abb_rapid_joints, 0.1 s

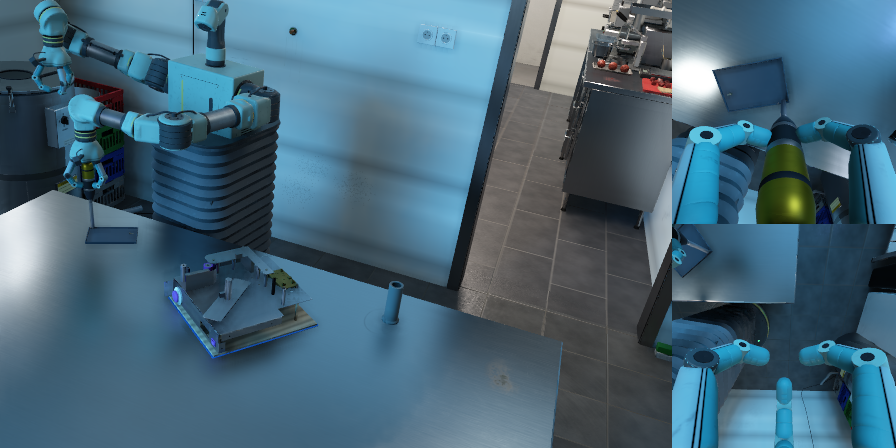R joints 122 69 -89 116 -125 147 -78, 356 -371 348, 0 0 -100, -34 -94 0, 36, tips 0 -26 133, 23 13 133, -22 13 133. L joints 88 -3 -87 77 -133 115 13, 490 -98 146, 2 3 -100, 88 -48 0, 28, tips 0 23 133, 17 -13 131, -21 -6 131. Torso joints 321. Base. Camera 1734 1353 1025, -80 -39 -46, -49 86 11
T_ROB_R: MoveAbsJ [122.3,69.5,-89.3,115.5,-124.6,147.2,-78.5], vmax, fine, tool0;
T_ROB_R: g_MoveTo 35.9;
T_ROB_R: Set_thumb [0.0,-26.0,132.7];
T_ROB_R: Set_index [22.7,13.3,132.7];
T_ROB_R: Set_middle [-22.1,13.0,132.6];
T_ROB_L: MoveAbsJ [88.0,-3.4,-87.0,76.9,-132.7,115.5,13.1], vmax, fine, tool0;
T_ROB_L: g_MoveTo 27.9;
T_ROB_L: Set_thumb [0.0,22.7,132.5];
T_ROB_L: Set_index [16.8,-12.7,130.7];
T_ROB_L: Set_middle [-21.3,-5.8,130.6];
Set_torso [320.7];
Set_base [0.0,0.0,0.0];

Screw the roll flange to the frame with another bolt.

T_ROB_R: MoveAbsJ [122.4,69.5,-89.3,115.6,-124.5,147.3,-78.4], vmax, fine, tool0;
T_ROB_R: g_MoveTo 36.0;
T_ROB_R: Set_thumb [0.0,-25.9,132.7];
T_ROB_R: Set_index [23.4,13.7,132.7];
T_ROB_R: Set_middle [-22.3,13.2,132.7];
T_ROB_L: MoveAbsJ [89.3,-2.7,-87.3,77.6,-131.4,115.4,9.3], vmax, fine, tool0;
T_ROB_L: g_MoveTo 13.3;
T_ROB_L: Set_thumb [0.0,7.3,124.0];
T_ROB_L: Set_index [-4.0,2.2,112.2];
T_ROB_L: Set_middle [0.7,3.3,111.7];
